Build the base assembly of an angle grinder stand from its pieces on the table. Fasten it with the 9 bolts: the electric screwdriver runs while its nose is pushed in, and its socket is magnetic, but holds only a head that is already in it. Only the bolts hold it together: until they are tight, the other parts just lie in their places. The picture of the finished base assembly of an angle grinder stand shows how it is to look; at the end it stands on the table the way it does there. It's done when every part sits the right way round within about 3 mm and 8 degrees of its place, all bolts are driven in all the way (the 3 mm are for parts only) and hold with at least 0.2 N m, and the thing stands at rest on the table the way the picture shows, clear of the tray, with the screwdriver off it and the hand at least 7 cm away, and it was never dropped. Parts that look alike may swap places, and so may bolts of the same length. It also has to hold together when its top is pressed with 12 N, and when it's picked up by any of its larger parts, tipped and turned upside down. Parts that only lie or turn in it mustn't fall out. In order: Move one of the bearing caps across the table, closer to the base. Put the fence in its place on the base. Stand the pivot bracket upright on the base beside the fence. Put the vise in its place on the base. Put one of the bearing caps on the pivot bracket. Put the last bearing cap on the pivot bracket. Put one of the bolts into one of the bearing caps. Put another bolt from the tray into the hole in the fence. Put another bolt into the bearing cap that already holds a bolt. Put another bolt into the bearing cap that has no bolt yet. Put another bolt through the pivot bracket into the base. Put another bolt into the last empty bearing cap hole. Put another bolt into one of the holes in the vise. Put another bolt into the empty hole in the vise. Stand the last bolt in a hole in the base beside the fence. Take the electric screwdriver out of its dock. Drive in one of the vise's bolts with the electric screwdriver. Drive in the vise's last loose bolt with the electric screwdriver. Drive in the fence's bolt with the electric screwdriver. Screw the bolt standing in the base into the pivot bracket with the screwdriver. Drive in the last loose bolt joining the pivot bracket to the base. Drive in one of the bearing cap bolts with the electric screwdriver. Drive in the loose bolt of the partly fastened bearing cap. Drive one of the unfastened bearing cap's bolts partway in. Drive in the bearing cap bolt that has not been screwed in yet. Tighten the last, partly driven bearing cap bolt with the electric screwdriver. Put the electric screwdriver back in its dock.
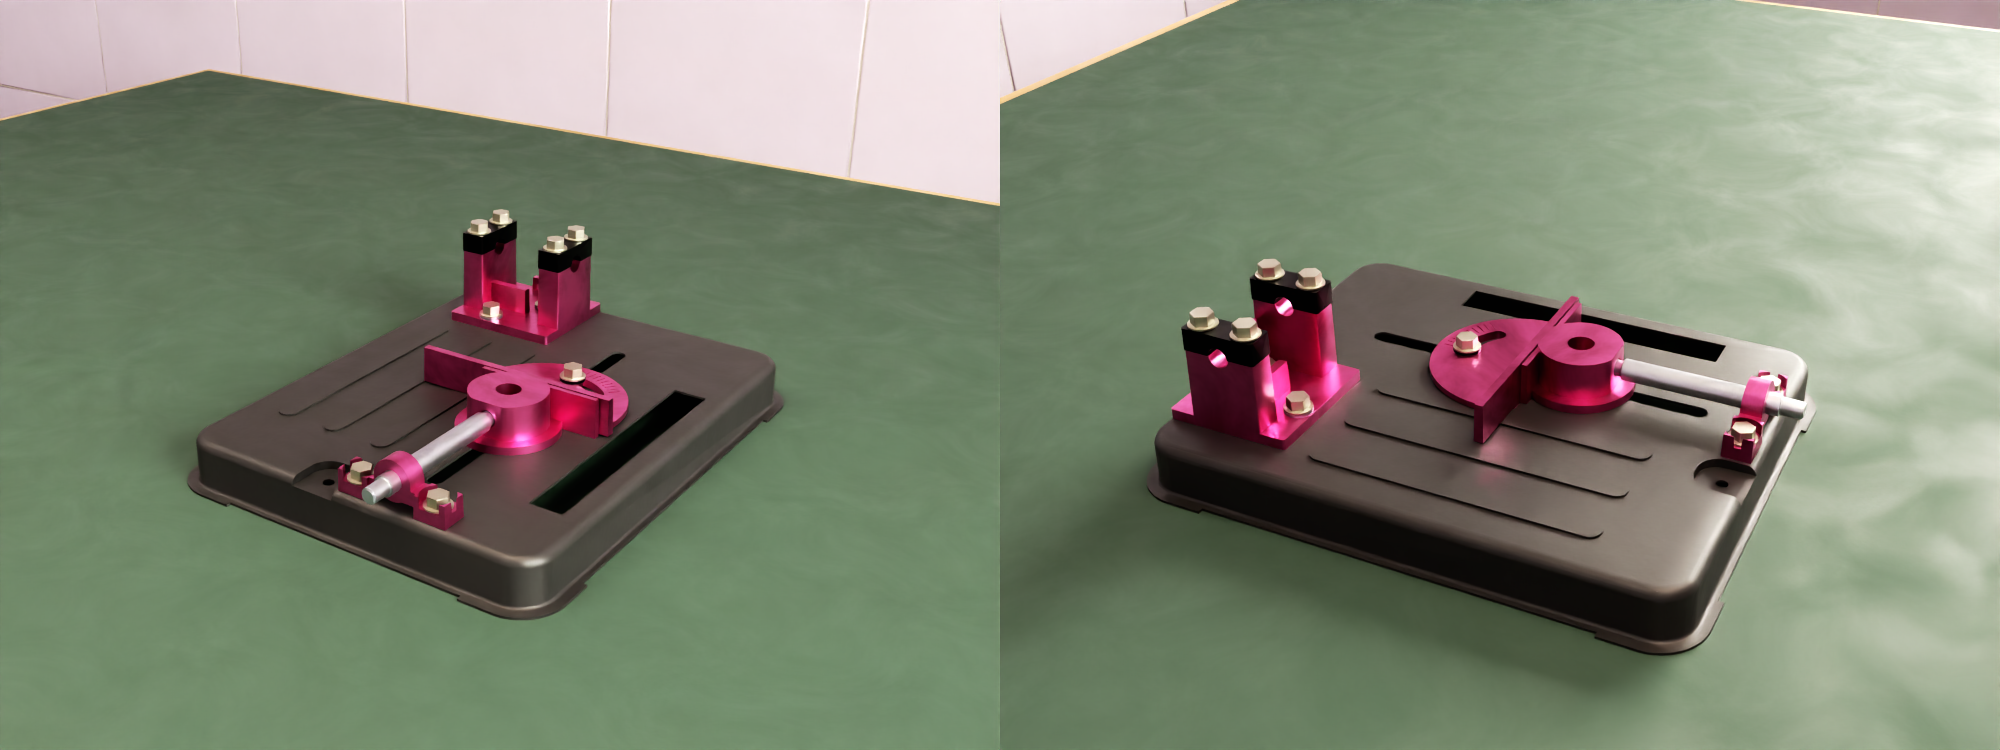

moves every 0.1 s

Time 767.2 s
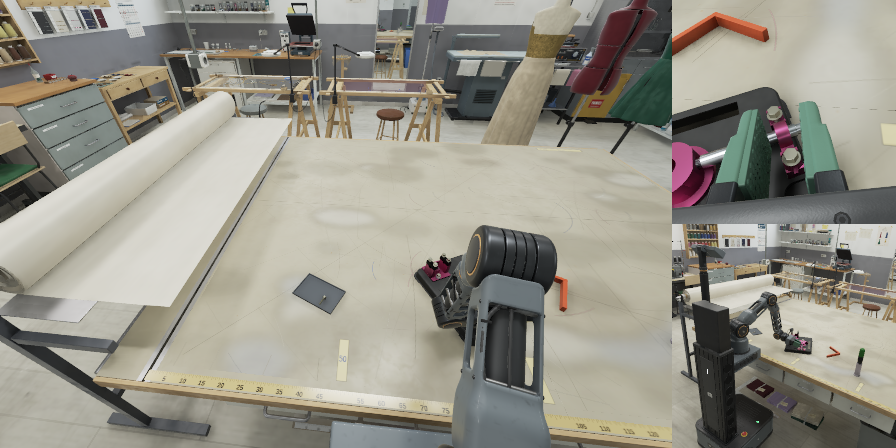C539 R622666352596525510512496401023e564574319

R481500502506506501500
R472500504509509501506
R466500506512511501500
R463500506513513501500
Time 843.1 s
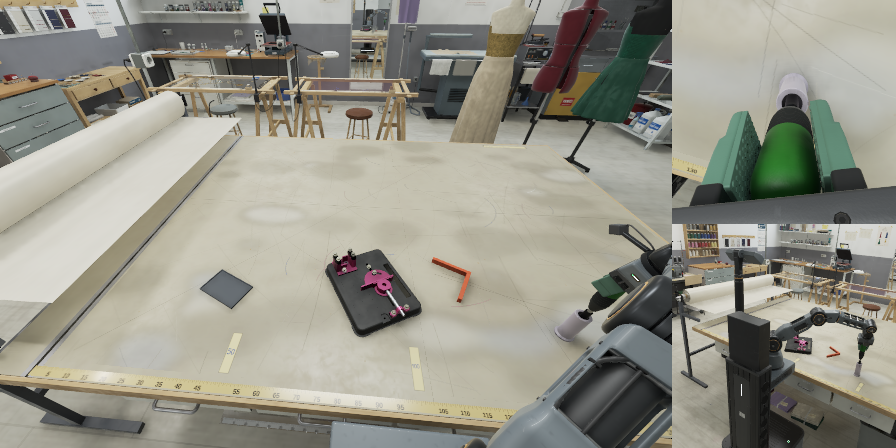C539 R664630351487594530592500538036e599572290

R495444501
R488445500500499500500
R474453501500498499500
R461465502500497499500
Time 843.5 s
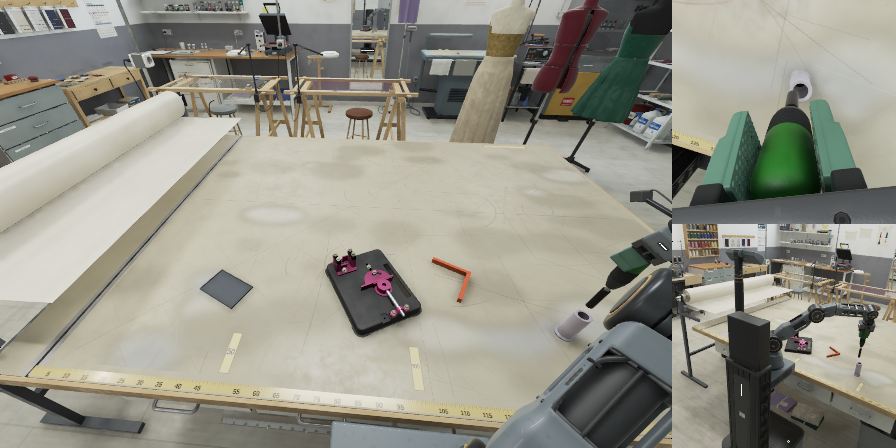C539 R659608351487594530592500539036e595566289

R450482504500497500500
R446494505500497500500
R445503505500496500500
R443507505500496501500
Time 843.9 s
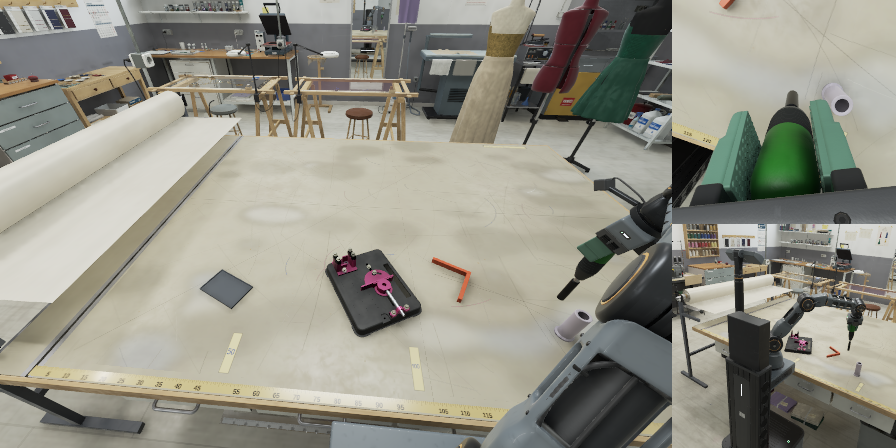C539 R640604353487594530590499543036e579552284

R442509504499496501500
R442509505499497500500
R442509505500497500500
R444510505500496500500
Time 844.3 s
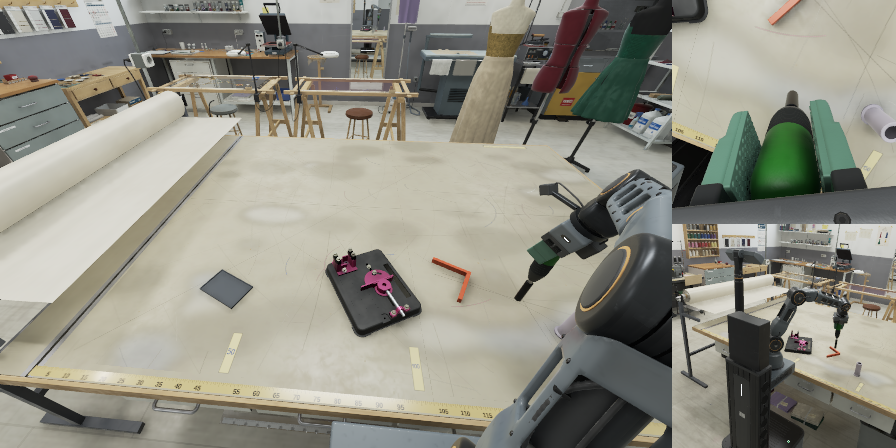C539 R613609355485594529588499548036e565545279

R446511504500496500500
R446510503500497500500
R446509503500497501500
R445510504499496501500
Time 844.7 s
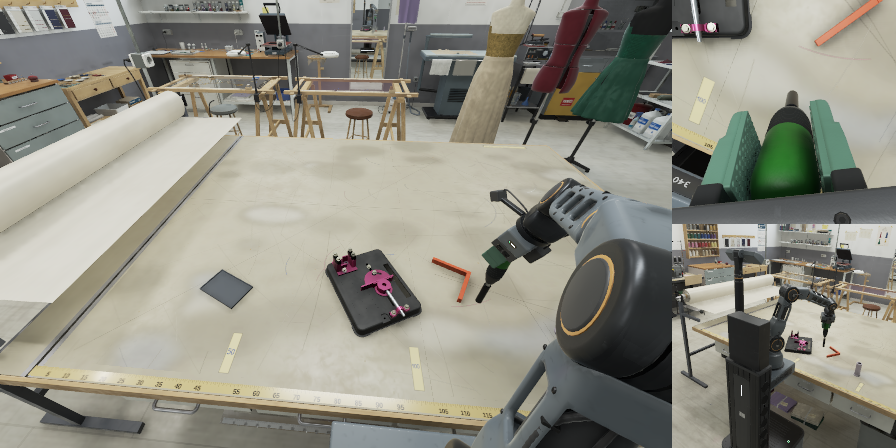C539 R590614357484594528585499552036e556541274

R445511505499496500500
R445511505500497500500
R445511504500497500500
R445511503500496501500
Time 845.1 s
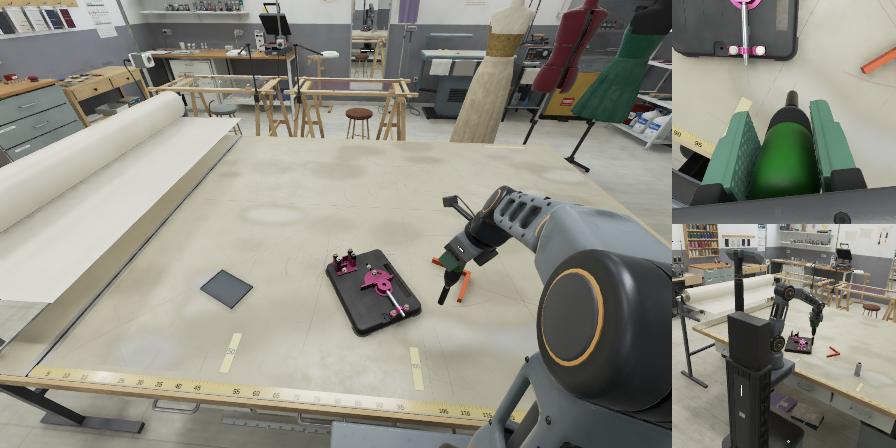C539 R567619359482595527583499556036e550540271

R447510504500496501500
R448510505500497500500
R455511505500498500500
R466511503500498500500
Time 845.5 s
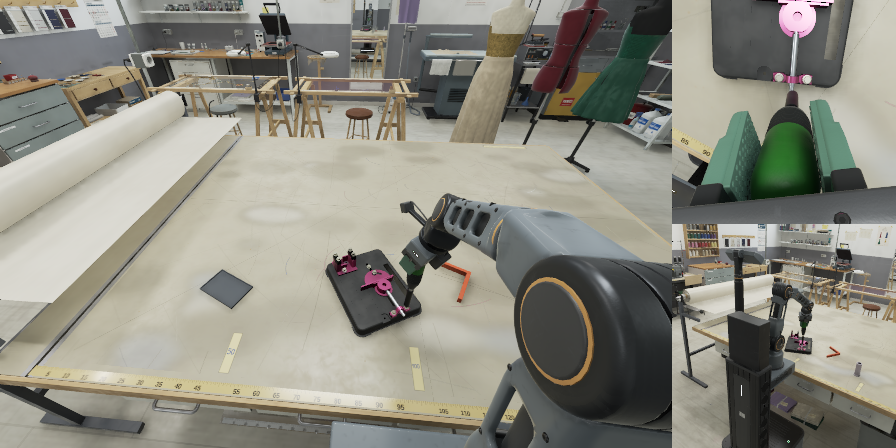C539 R547624361481595526580499560036e547540272

R481507502
R493502501
R499499501
hold
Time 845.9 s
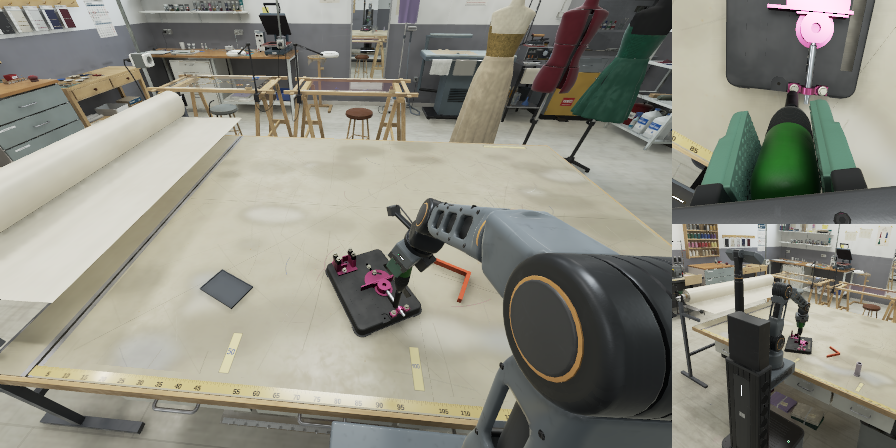C539 R540626361481595526579499561036e546540273

hold
hold
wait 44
R500501500
R500508501
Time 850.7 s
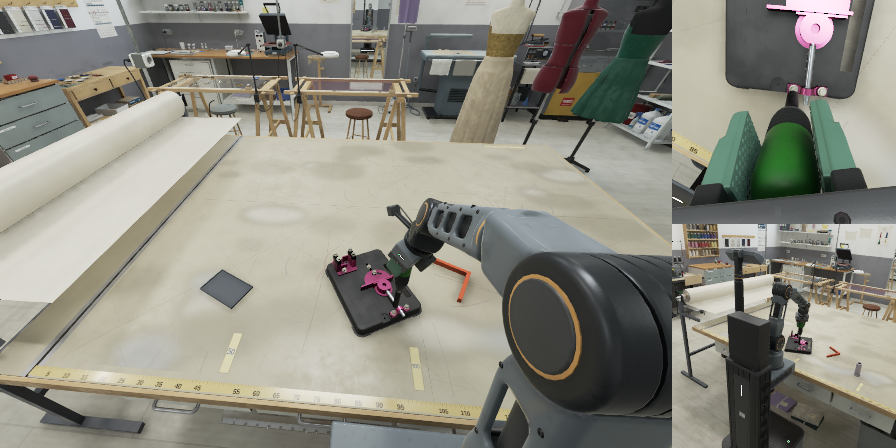C539 R540626362481595526579499561036e546540274

R501515501
R501517501
R501515500
R500511500
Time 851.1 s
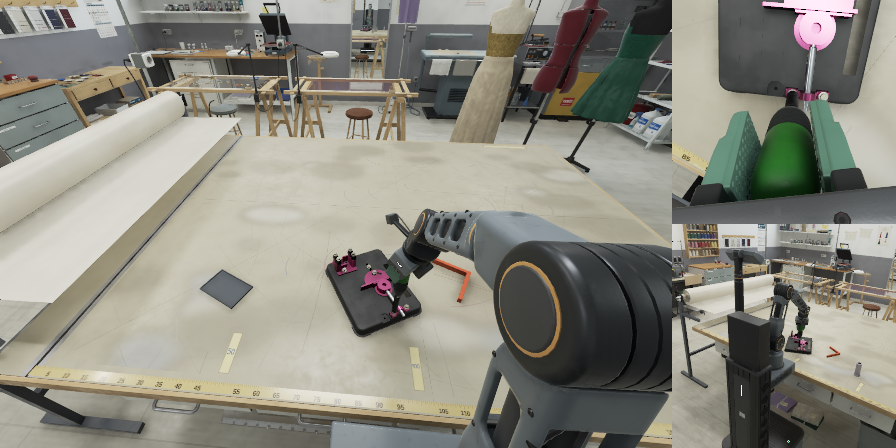C539 R540634362481595526579499561036e546541277

R500507500
R500504500
hold
R500501499
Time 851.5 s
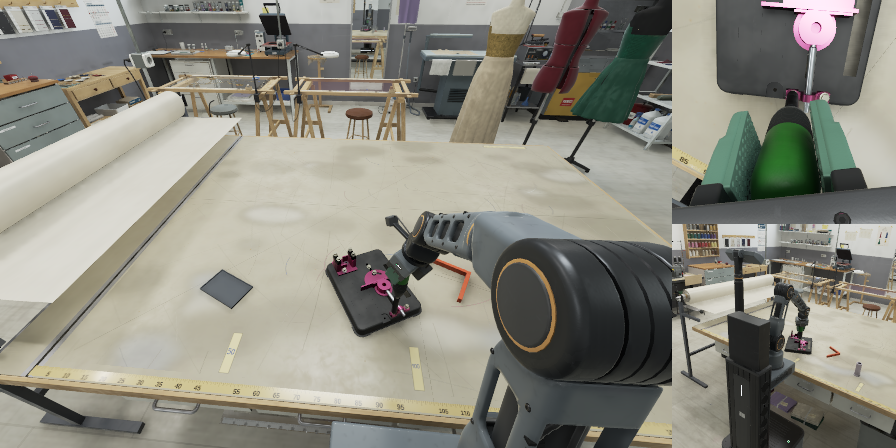C539 R540635362481595526579499561036e546542278

hold
hold
hold
R499501499
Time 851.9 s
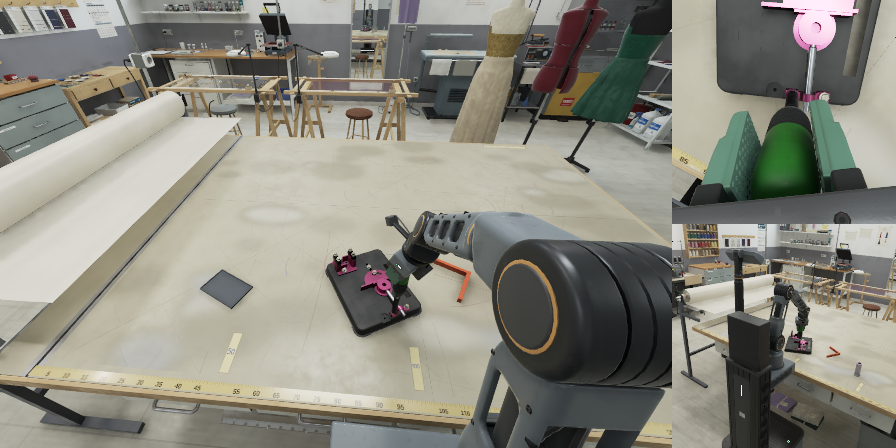C539 R540635362481595526579499561036e546542278

hold
R498501499
hold
hold
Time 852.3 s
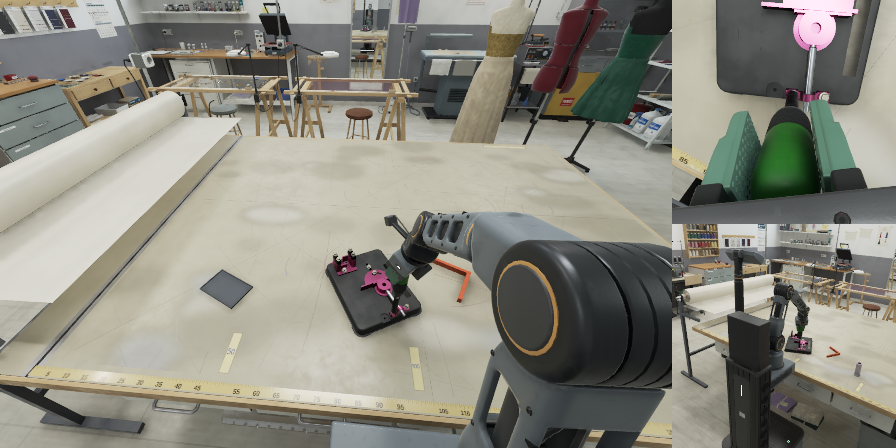C539 R540634362482595527579498561036e546541278

hold
hold
hold
hold
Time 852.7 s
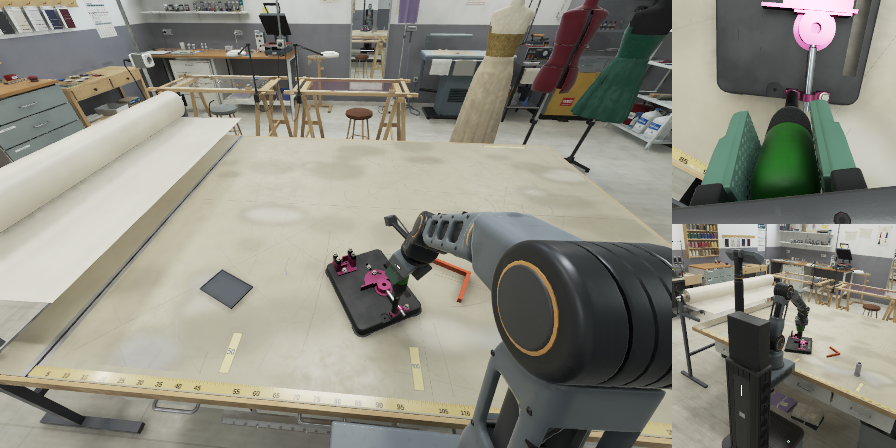C539 R540634362482595527579498561036e546541278

hold
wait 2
R498502499
R498503498
R498503498
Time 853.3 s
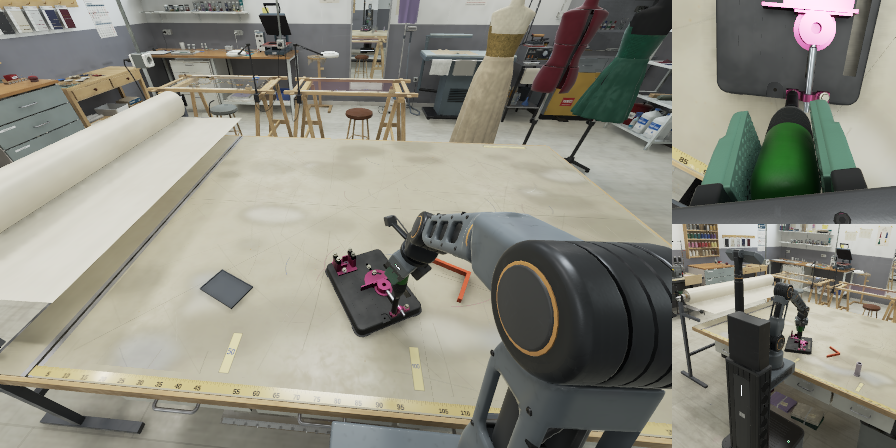C539 R540635362482595527579498561036e546541278

R498503498
R498504499
hold
hold
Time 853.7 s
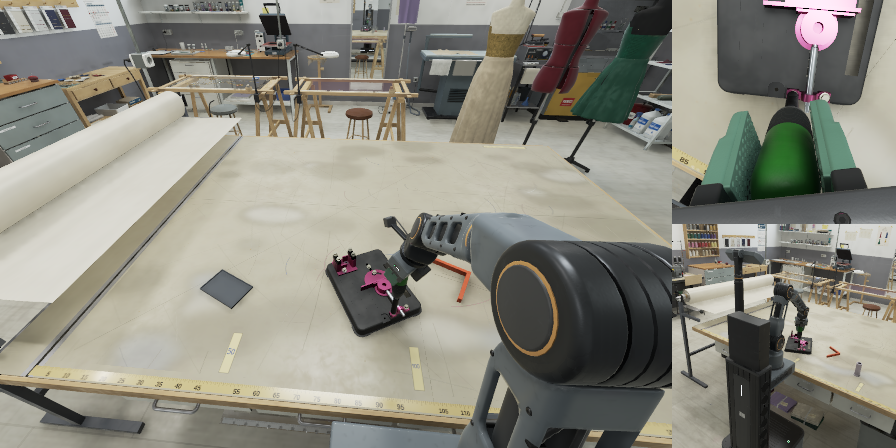C539 R539635362482595526579498561036e546541278

R499503500
R500504501
hold
hold
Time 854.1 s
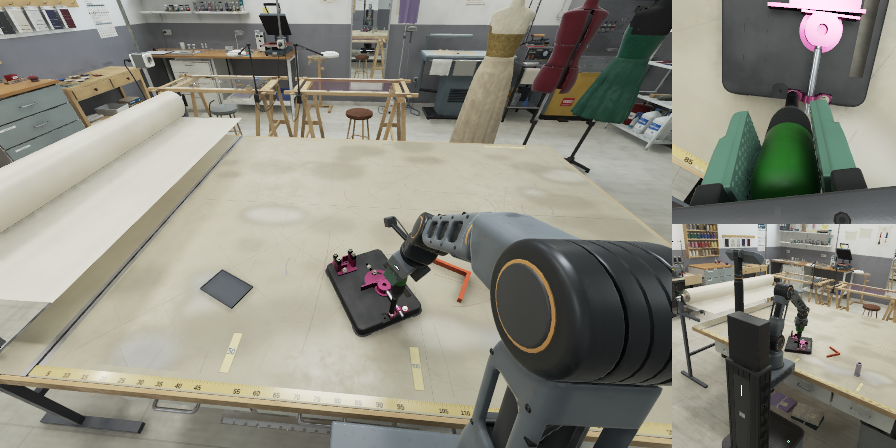C539 R539635362480594526579500561036e546542278

hold
R501504500
hold
hold
hold
hold
R501504500
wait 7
R502500500
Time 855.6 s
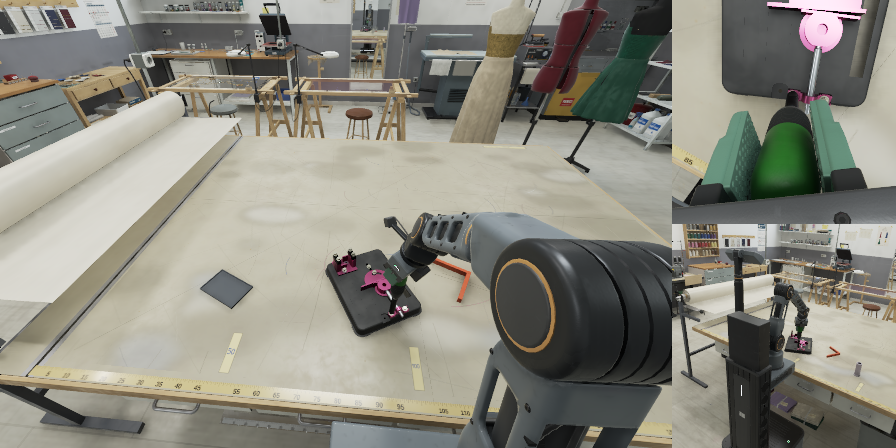C539 R539635362480594526579500561036e546542279

R502492500
R502485500
R501480500
R500481500
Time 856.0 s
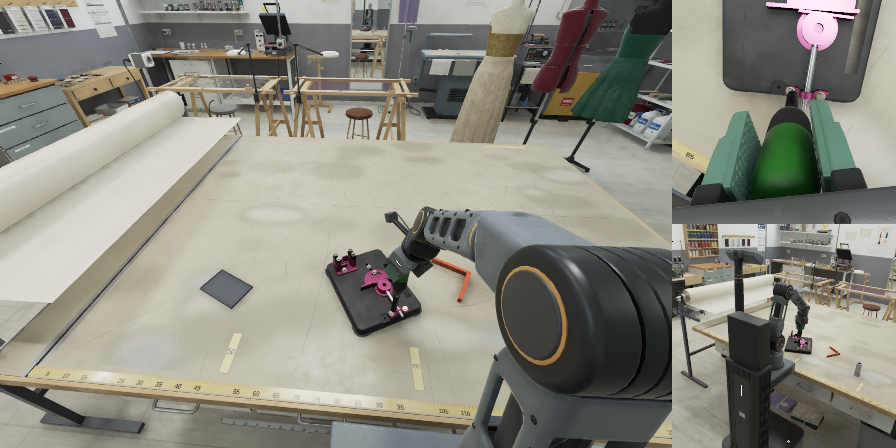C539 R540630362481595526579500561036e546541275

R500489500
hold
hold
hold
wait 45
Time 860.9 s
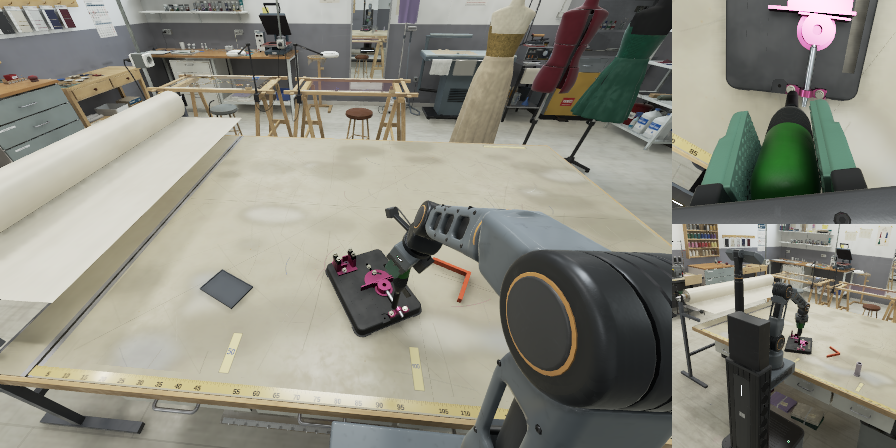C539 R539628362481595526579499561036e546541274

R499501500
R498507500
R497512500
R497514499
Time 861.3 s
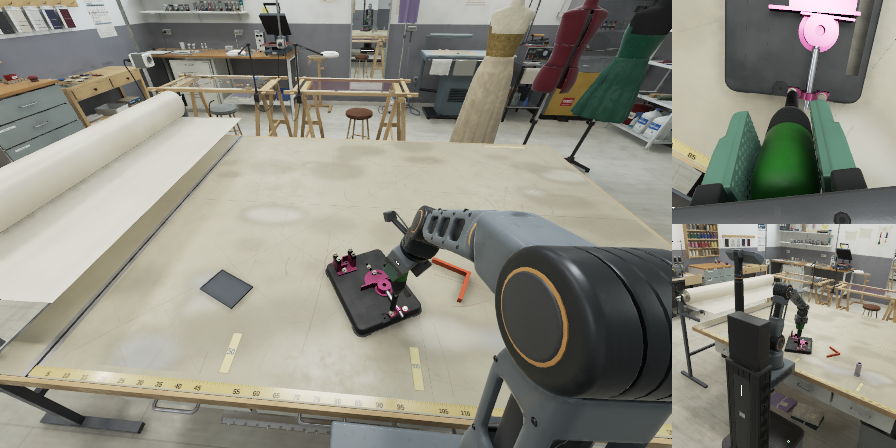C539 R539632362481595526579499561036e546541276

R498511499
R500508499
R500505500
hold
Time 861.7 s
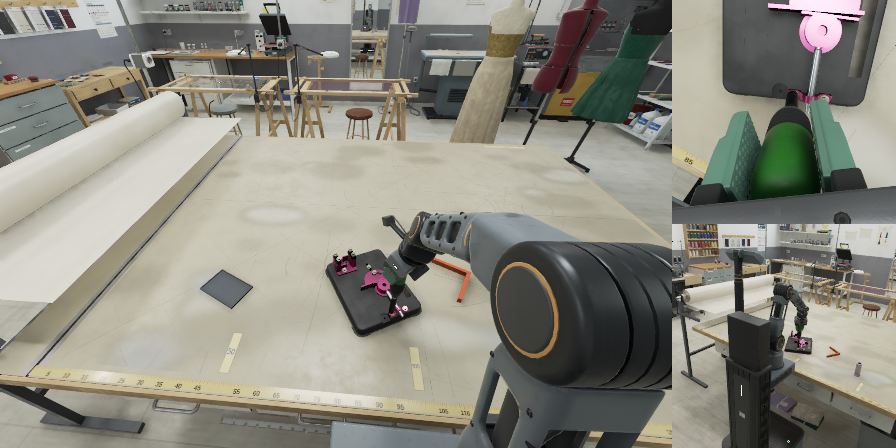C539 R538634362481595526579499561036e546541278

hold
R500501499
hold
R501501499
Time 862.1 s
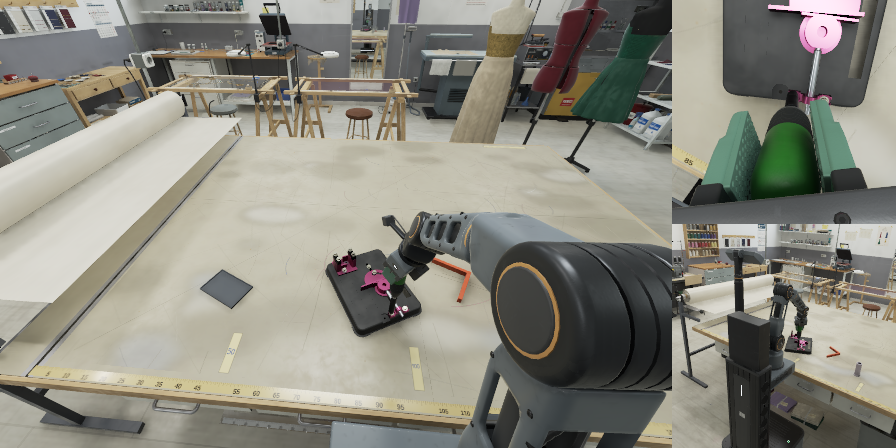C539 R538634362481594527579499561036e546541277

hold
hold
R501501499
R502501500
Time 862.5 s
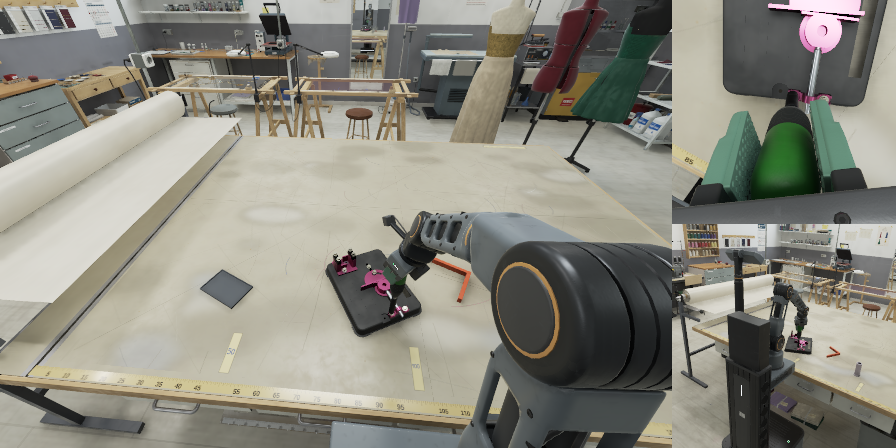C539 R539634362481595526579499561036e546541277

hold
R502500500
R502500500
R503500500
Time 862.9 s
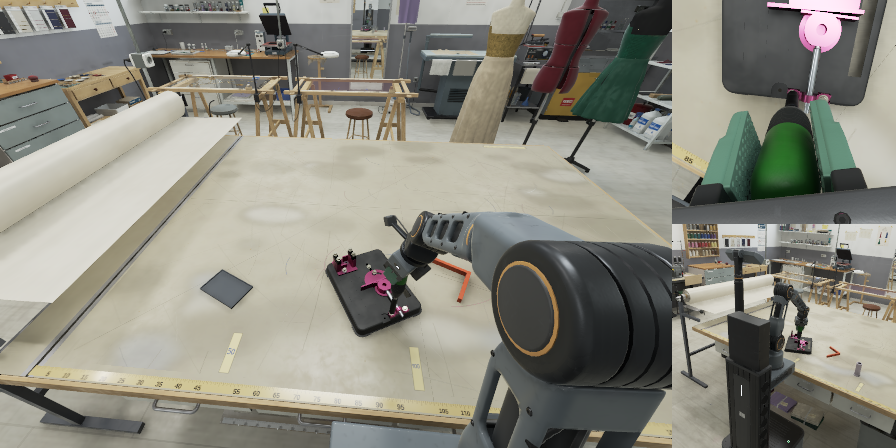C539 R539634362480594526579500561036e546541278

hold
hold
hold
hold
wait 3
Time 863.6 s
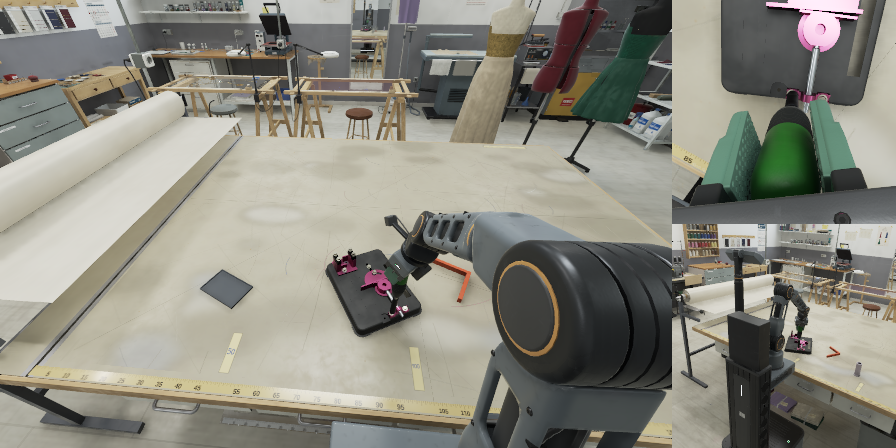C539 R539634362480594526579500561036e546541278

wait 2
R501502500
hold
R502503501
hold
R501503500
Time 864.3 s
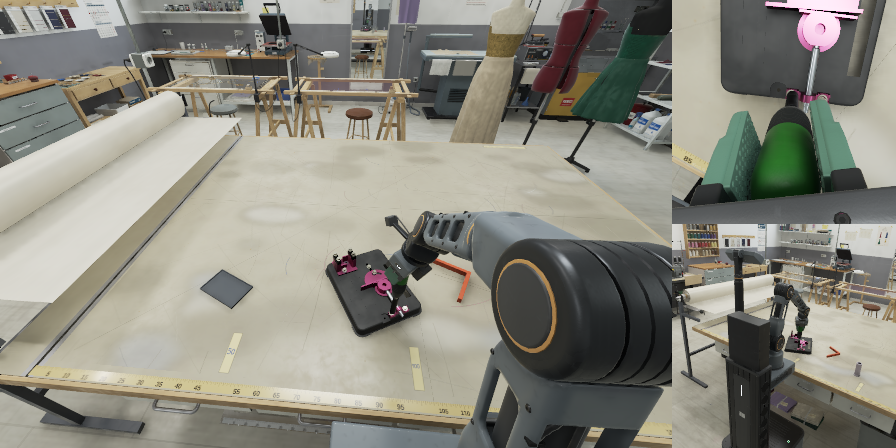C539 R540635362480594526579500561036e546542278

R501503500
hold
R501504500
hold
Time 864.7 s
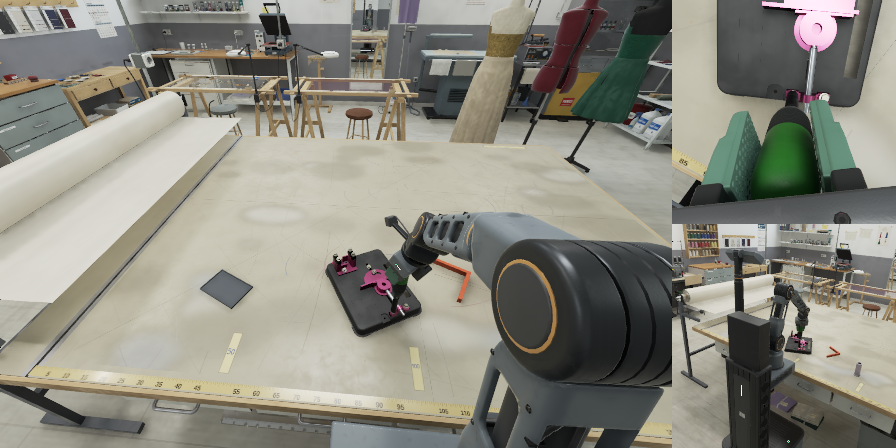C539 R540635362481594527579499561036e546542278

hold
hold
R500502500
R500503500
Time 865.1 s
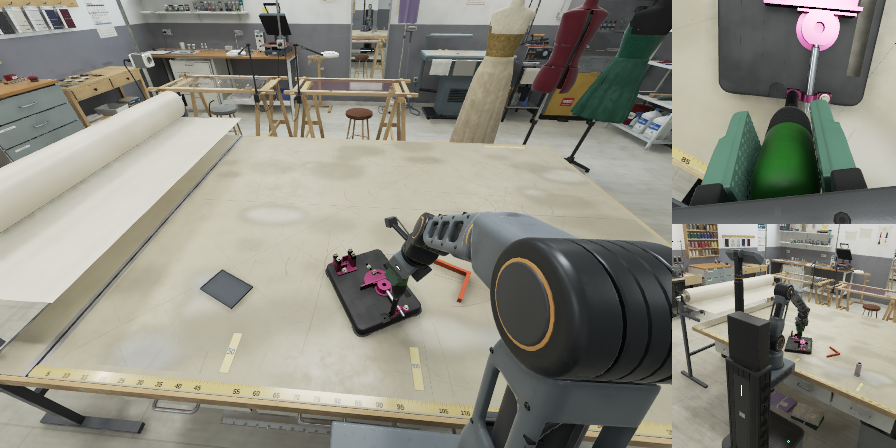C539 R540636362480595526579500561036e546542279

hold
hold
hold
hold
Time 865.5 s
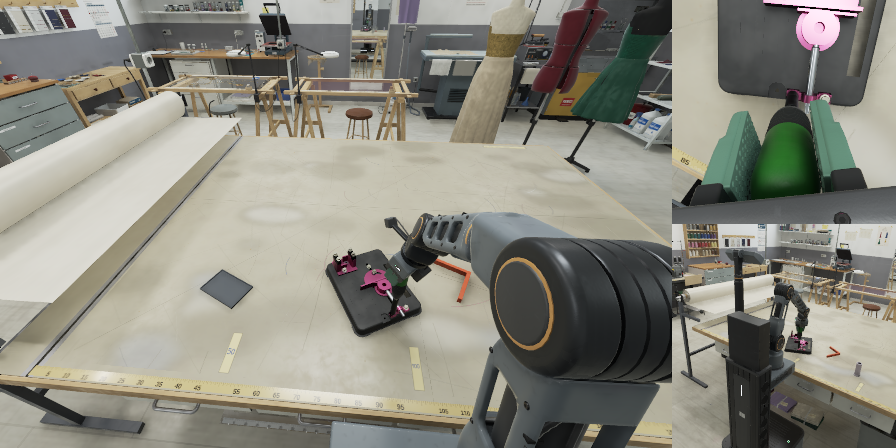C539 R540636362480595526579500561036e546542279

hold
hold
hold
hold
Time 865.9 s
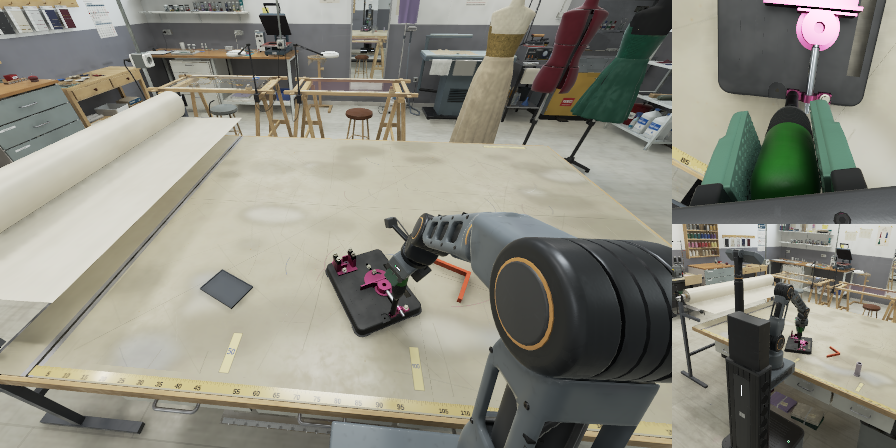C539 R540636362480595526579500561036e546542279

hold
hold
R500502500
R500503500
hold
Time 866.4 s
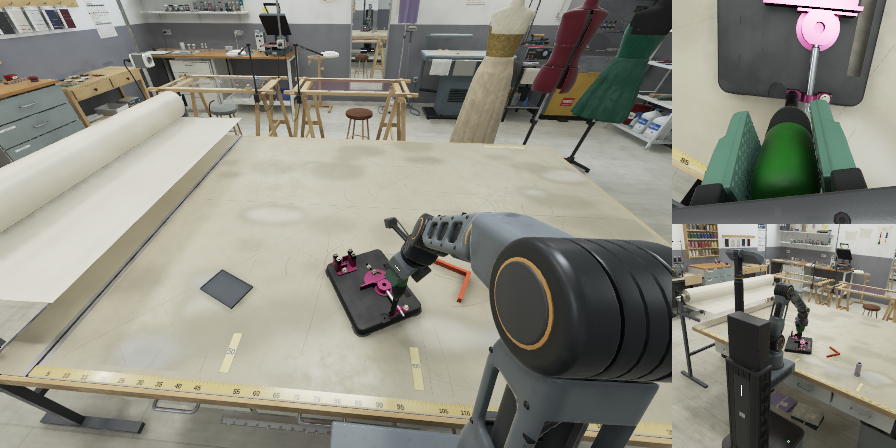C539 R540636362480595526579500561036e546542279

R500503500
hold
R500503500
hold
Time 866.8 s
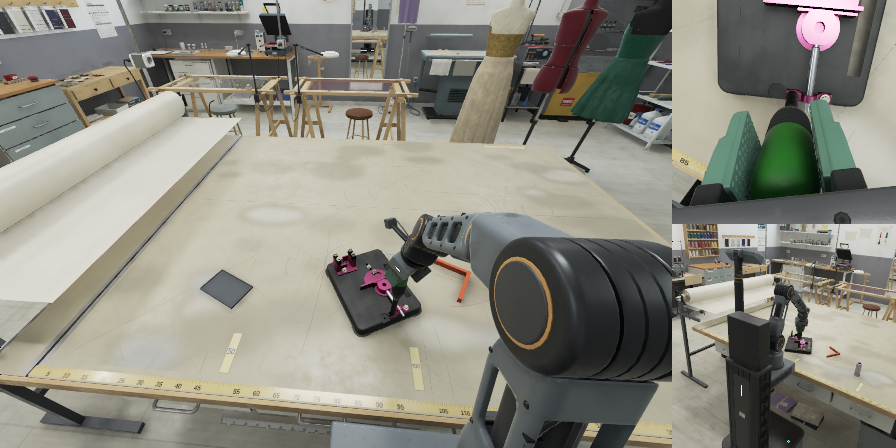C539 R540636362480595526579500561036e546542279

R500503500
hold
R501503500
hold
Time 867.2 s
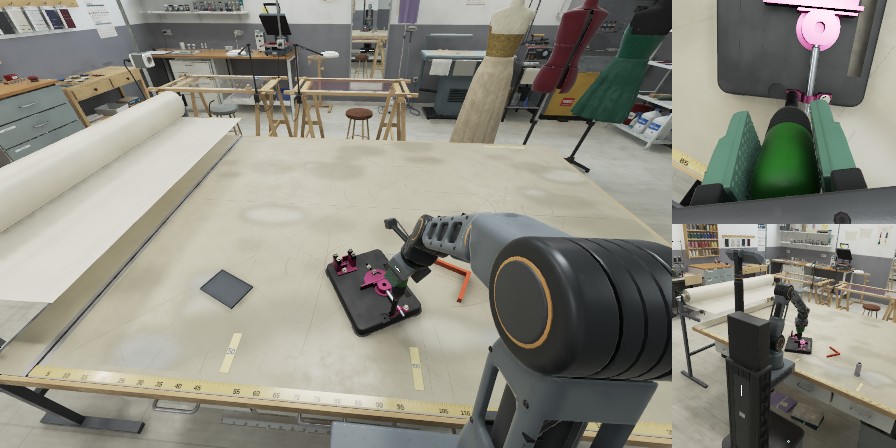C539 R540637362480595526579500561036e546542279

R500503500
R500503500
R500503500
hold
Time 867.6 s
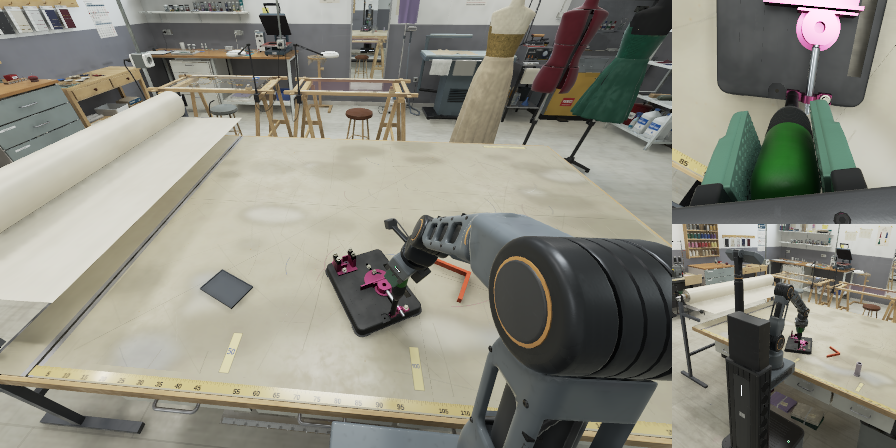C539 R540637362480595526579500561036e546542279

R500503500
R500504500
hold
hold
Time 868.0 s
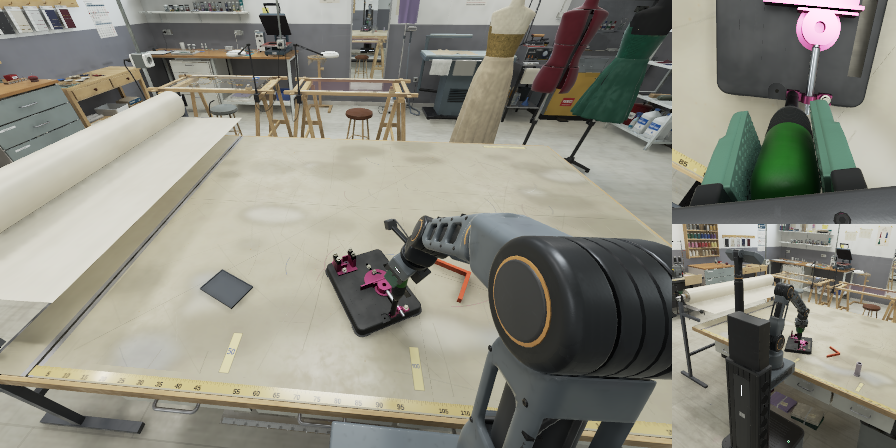C539 R540637362480595526579500561036e546542280

hold
hold
hold
R500503501
